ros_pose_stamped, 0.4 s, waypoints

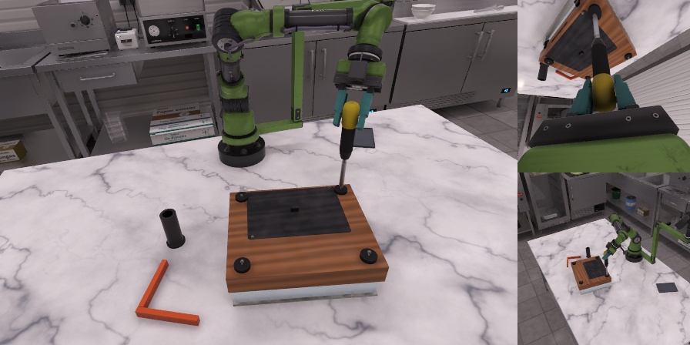R 409 178 293, 45 -38 -81, 64 77 0, 39. Camera 941 -127 592, -80 16 -58, 23 97 -5
pose: {position: {x: 0.4089, y: 0.1783, z: 0.2931}, orientation: {x: 0.323, y: 0.894, z: -0.105, w: 0.291}}
gripper: {position: 0.0387}

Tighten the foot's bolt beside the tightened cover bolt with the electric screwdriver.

pose: {position: {x: 0.4095, y: 0.1781, z: 0.2924}, orientation: {x: 0.323, y: 0.894, z: -0.105, w: 0.291}}
gripper: {position: 0.0287}
